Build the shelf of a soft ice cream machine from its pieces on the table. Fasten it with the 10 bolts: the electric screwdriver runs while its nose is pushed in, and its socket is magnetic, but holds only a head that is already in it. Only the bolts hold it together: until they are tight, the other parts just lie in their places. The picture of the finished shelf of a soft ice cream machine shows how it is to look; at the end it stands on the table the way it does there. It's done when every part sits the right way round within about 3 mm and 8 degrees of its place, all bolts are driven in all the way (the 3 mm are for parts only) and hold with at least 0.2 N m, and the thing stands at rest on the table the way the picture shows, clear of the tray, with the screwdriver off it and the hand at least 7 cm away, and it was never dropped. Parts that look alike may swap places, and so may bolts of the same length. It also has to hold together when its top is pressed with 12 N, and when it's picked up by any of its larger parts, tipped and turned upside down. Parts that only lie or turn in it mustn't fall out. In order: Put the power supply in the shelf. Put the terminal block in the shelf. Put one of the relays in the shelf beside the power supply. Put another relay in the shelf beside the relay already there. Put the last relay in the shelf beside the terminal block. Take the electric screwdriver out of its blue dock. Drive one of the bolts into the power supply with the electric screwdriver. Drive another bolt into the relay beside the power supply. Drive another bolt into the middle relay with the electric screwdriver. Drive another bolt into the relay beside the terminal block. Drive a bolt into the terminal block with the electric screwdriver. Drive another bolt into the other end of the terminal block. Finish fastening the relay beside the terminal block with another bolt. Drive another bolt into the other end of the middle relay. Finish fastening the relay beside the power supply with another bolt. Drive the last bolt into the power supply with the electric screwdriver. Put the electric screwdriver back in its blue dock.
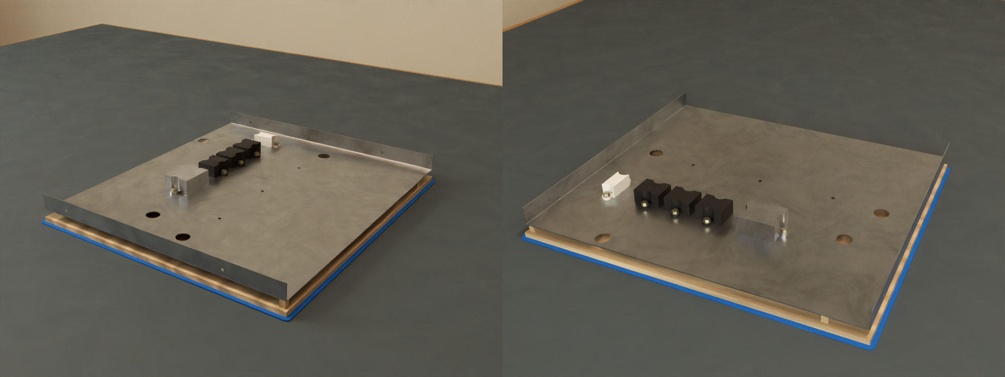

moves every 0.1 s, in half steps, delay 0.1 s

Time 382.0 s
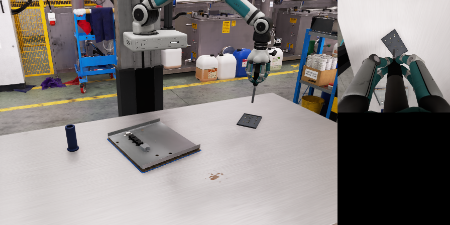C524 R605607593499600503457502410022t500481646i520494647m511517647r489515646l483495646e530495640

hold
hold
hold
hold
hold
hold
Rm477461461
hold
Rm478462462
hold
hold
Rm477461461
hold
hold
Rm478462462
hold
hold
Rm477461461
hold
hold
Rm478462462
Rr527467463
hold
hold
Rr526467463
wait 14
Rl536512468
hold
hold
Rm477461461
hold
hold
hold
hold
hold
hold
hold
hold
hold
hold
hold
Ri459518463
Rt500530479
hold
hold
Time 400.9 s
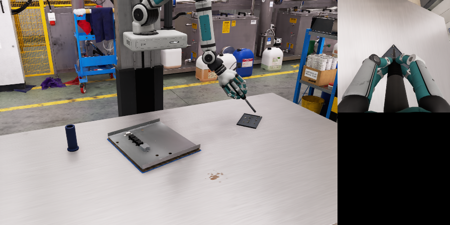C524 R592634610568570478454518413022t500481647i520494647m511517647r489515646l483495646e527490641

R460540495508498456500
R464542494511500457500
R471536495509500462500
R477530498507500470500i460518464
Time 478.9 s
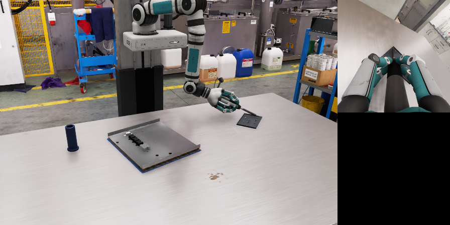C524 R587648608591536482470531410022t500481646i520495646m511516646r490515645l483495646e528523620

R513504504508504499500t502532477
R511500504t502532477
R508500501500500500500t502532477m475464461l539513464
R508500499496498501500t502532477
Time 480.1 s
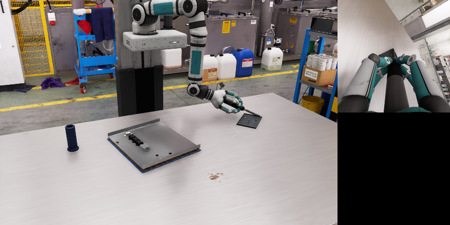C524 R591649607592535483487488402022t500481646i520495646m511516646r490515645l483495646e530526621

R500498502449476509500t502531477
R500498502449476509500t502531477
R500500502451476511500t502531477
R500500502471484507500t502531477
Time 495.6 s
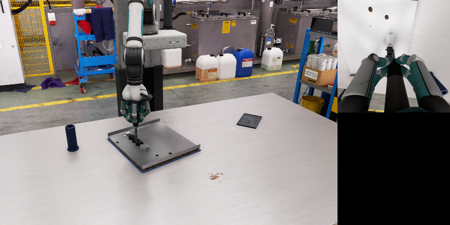C524 R466628525498600496404500527021t500481646i520495646m511516646r490515645l483495646e467498604

R499514506t503525484i463508471m480469471r520473475l531510476
R499520506t503520488i469506478m484474478r517478482l525508483
R499524506t502517491i473504483m486477483r514482486l520507487
R499528506t500516491i478506486m487482486r512482487l521506486
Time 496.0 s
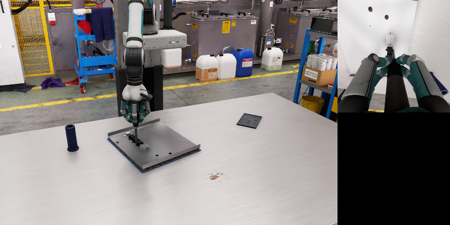C524 R466628525498600496404500527022t500481646i520495646m511516646r490515645l483495646e467498604

Rt500514492i480506488m488483488r511484489l519505488
R499530508t500513493i481505489m489484489r510485490l518505489
Ri482504490m490485490r510486490l517505490
R499530508t500512494i483504491m491485491r509487491l516505491
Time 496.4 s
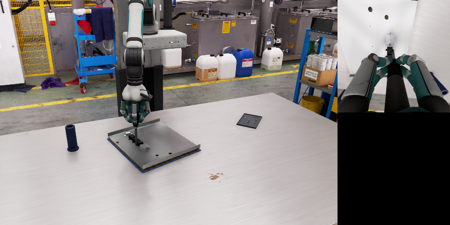C524 R466628525498600495404500527023t500480646i520495646m511517646r489515646l482495646e467499603

Rm491486491r509487492
R499532506t500511494i484503491l515504491
Rt500511495m491486492r509488493l515504492
Ri484503492
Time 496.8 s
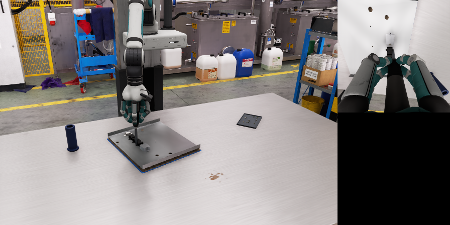C524 R466628525498600495404500527023t500480646i520495646m511517646r489516645l482495646e467499603

Rm492487492l514504492
Rr508488493
hold
R499532508
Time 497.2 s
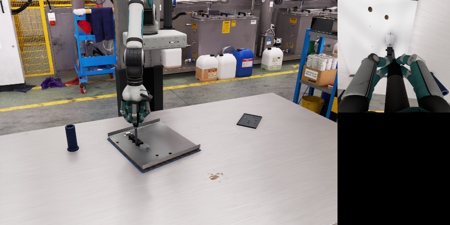C524 R466629525498600495404500527023t500480646i520495646m511517646r489516646l482495646e467499603

Ri485503492
Rt500511495
Rl515501493
hold
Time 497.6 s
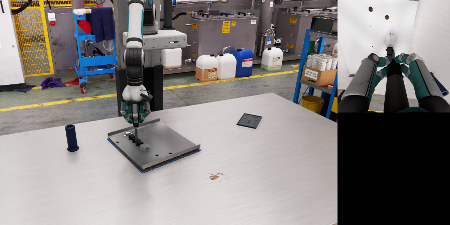C524 R467629525499600495403500526024t500480646i519491646m515514646r492518645l481498645e467499603

hold
R499532508
hold
hold
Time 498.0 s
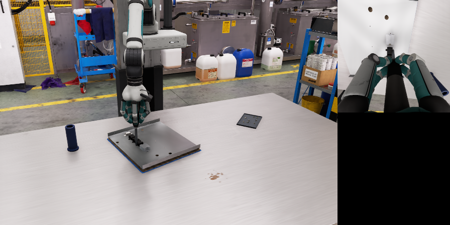C524 R466629525499600495404500527024t500480647i520492646m513515646r491517645l481497646e467499603

hold
hold
hold
Rt500514492i481507489m487485489r509483489l519503489
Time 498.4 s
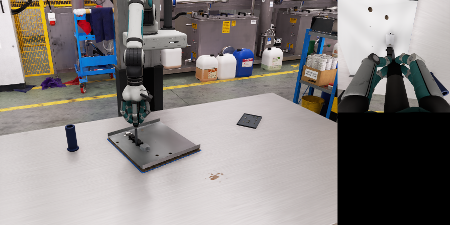C524 R466629525498600495404500527024t500480647i520492646m513515646r491517645l481497646e467499603

Rt500524485i468511477m479474477r517473478l532507478
R497530509t500533476i459515463m473466463r523465464l541509464
R497526509l541509463
R497520509t500532476r522465464
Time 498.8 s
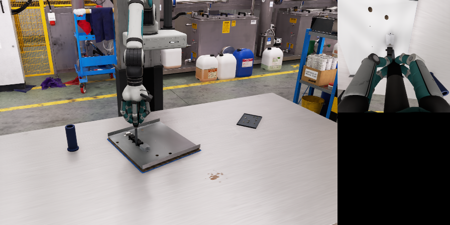C524 R466629525499600495404500527022t500480646i519492646m513514646r492516645l482497645e467499604

R497512507i459515463m473467463
R499504506
R499492506
R499480506
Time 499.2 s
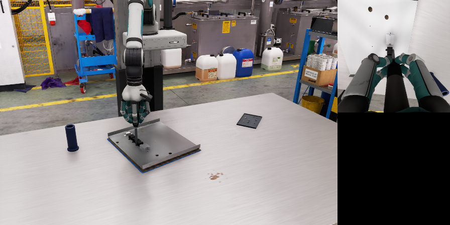C524 R466628525499600495404500527022t500480646i519492646m513514646r492516645l482498645e467497604

R499470504
R498456502
R498462502
R501474504
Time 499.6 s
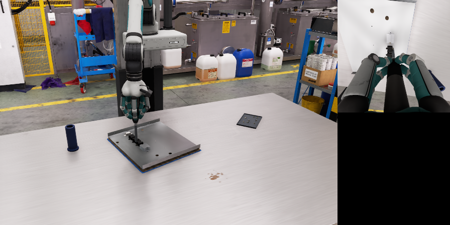C524 R466622525499600496404500527022t500480646i519492646m513514646r492516645l482498645e467493607

hold
R500494502
hold
hold
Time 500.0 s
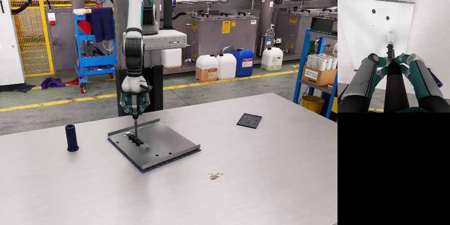C524 R466620525499600496404500527022t500480646i519492646m513514646r492516645l482498645e467493607

R498498502
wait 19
Rl541508464
hold
hold
Rl541508463
hold
hold
hold
hold
Rr521464464
hold
hold
hold
hold
hold
hold
hold
hold
hold
hold
hold
hold
hold
hold
Ri459516462
hold
hold
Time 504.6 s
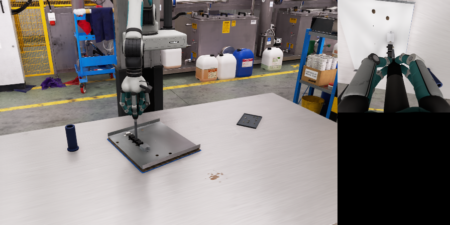C524 R466620525499600496404500527022t500480646i519492646m513514646r492516645l482497645e467493607

hold
hold
hold
hold
hold
hold
hold
Rr522465464
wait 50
R505494505
R514486512500496500500
R532478521500492500500
R557472537500488500500
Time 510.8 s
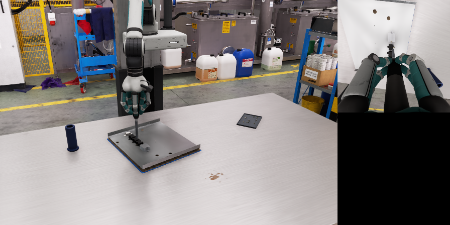C524 R468619526499600496403500526022t500480646i519492646m513514646r492516645l482498645e468492608

R578474549500484500500
R586478550500482500500
R588486549500480500500
R592490549500480498500
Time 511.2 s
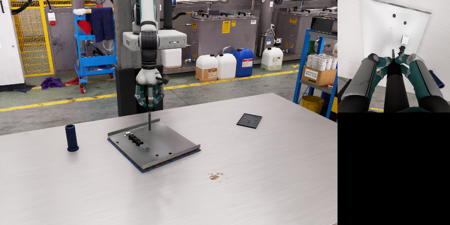C524 R485614536499600495401499513022t500480646i519492646m513514646r492516645l482498645e477483615

R594492550502480498500
R593494553502480500500
R591496553500480500500
R591494553500480498500
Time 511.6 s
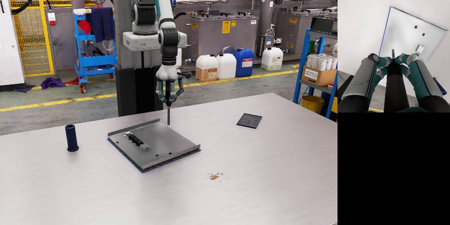C524 R505613546499600496400499498022t500480646i519492646m513514646r492516645l482498645e486479620

R591494553502480498500
R590494551502480498500
R590498549500480500500i459515462
R592492547500480500500
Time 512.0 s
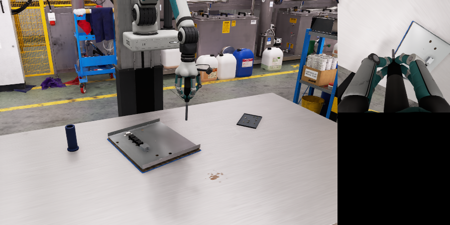C524 R523613556501600496401500485022t500480646i519492646m513514646r492516645l482498645e493478624

R592490547500480498500
R590494547500480498500
R590500551502480498500
R593502553502480498500
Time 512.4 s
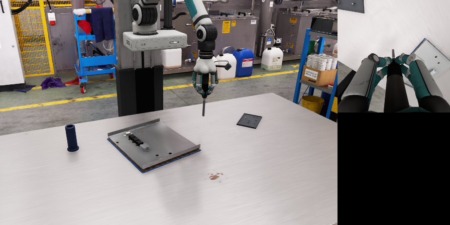C524 R543612566501600495405500470022t500480646i519492646m513514646r492516645l482498645e502478629

R595500552500480498500
R593502553500480500500
R589504555500480500500
R591504555500480498500
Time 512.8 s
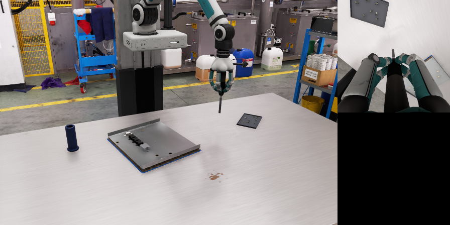C524 R566614578501600496411500455022t500480646i519492646m513514646r492516645l482498645e514482635

R593502553500480498500
R590502551502480498500
R590504547502480498500
R587508545500480498500
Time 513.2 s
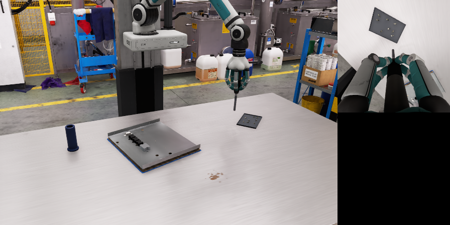C524 R584615588502600497418500443022t500480646i519492646m513514646r492516645l482498645e521486638

R588512547500480498500
R586516548500480498500
R574516542500484498500
R548514530500490498500
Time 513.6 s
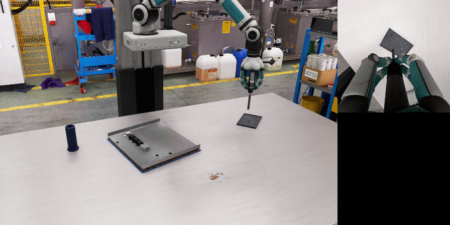C524 R603618598503600497427500432022t500480646i519492646m513514646r492516645l482498645e531494642

R525508518500494498500
hold
hold
hold
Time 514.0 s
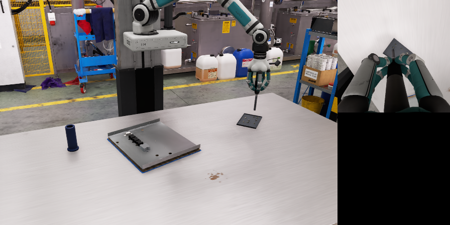C524 R611621602504600497431500428022t500480646i519492646m513514646r492516645l482498645e535499644

hold
R498496502
hold
hold
hold
hold
hold
hold
hold
Rl541507463
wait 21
Rr521464464
hold
hold
hold
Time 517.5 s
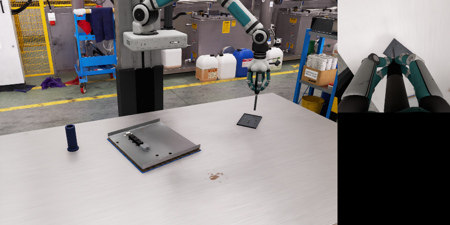C524 R611621602504600497431501428022t500480646i519492646m513514645r492516645l482498645e535499644

Rl541508463
hold
hold
hold
hold
hold
hold
hold
hold
hold
hold
hold
hold
hold
hold
hold
hold
Rm474467463
hold
hold
Ri460516462
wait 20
Rr522465464
hold
hold
hold
hold
hold
Rl541507463
hold
hold
hold
R496502501500498500500
R496514503500496500500
R498526502500494500500
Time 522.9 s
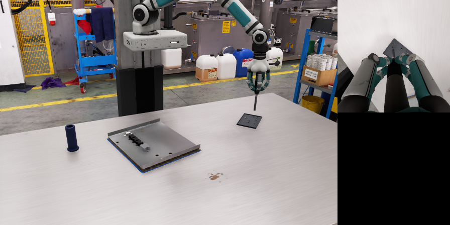C524 R611622602504600497431500427022t500480646i519492646m513514645r492516645l482497645e535499644

R502532502500494500500
R502530502500496500500
R500518502
R496508501500498500500
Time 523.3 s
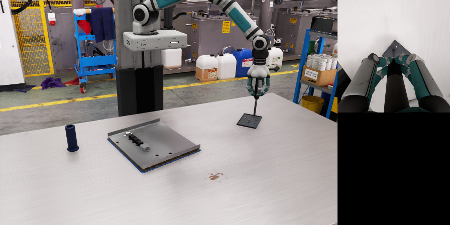C524 R611629602503600497434500425022t500480646i519492646m513514645r492516645l482497645e538504643

R496502501
R490502502500482498500
R484500503500452498500
R482500503500424500500
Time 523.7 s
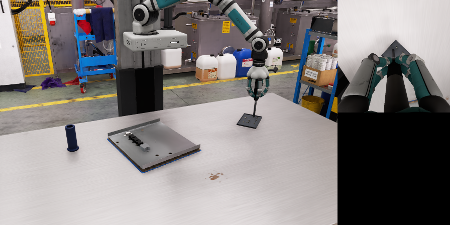C524 R610630603505600498447501415022t500480646i519492646m513514645r492516645l482497645e537503643

R484500501500408500500
R490500500500402500500
R498500498500400502500
R508500499500398502500
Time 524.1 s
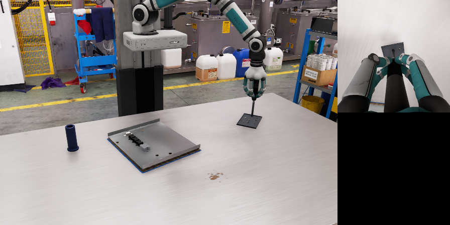C524 R608630603505600501506500400022t500480646i519492646m513514645r492516645l482497645e536503642

R512500500500398500500
R518500501500402500500
R523502504500408500500
R528502507500430498500r521464464
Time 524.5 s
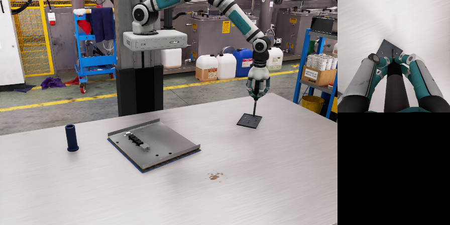C524 R612630602503600504571501430022t500480646i519492646m513514645r492516645l482497645e538507641

R528500507500464498500
R523498506
R519500503500498500500
R512498500
